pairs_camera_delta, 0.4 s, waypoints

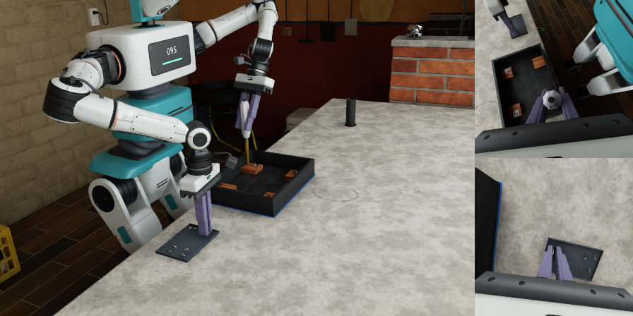R -84 185 1207, 6 92 38, -41 36 -84, 9. L 20 -104 1512, -24 97 4, -74 -21 63, 28. Base. Camera 637, -5 -93 -38

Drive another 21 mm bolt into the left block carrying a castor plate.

R: position x=-6 y=+0 z=+2 grip=+1 | L: position x=+0 y=+5 z=+3 rotation rx=+0.0 ry=+0.2 rz=-0.1 grip=-28 | base forward=+0 left=+0 turn_left=+0.0
